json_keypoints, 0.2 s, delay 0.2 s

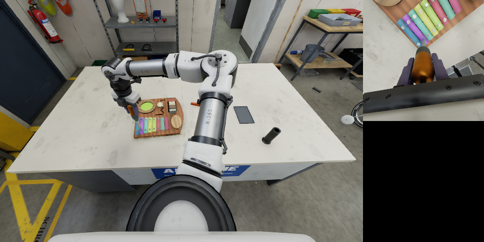R 684 237 194, -1 -1 -100, -34 -94 1, 34. Base. Head 0 52. Camera 246 0 683, 62 0 -79, 0 -100 0
{"arm": {"points": [684.8, 237.8, 314.2, 693.3, 262.4, 194.0, 674.9, 211.5, 194.5]}, "base": [0.0, 0.0, 0.000], "head": [-0.001, 0.907]}

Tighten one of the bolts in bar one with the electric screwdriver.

{"arm": {"points": [682.3, 260.8, 323.2, 685.7, 269.2, 203.2, 679.0, 250.3, 203.3]}, "base": [0.1, -0.2, 0.000], "head": [-0.002, 0.907]}
